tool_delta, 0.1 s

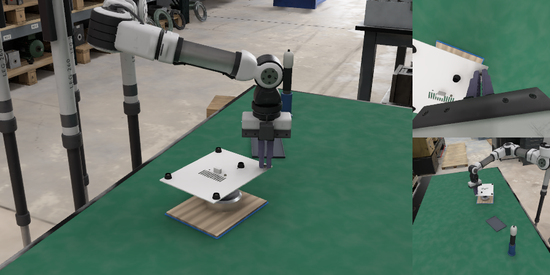R 135 558 1120, 1 100 0, 100 -1 -9, 6. Base. Camera 670, 0 40 92, 100 1 0

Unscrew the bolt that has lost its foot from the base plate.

R498500500500499441494
